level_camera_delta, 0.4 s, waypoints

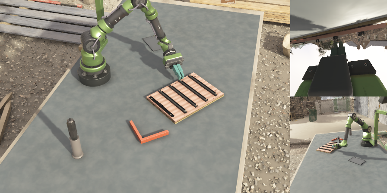R 159 1149 1456, 35 34 -87, 93 0 37, 5. Camera 1203, -1 66 75, 100 2 0

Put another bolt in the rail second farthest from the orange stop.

R500506501500500500499
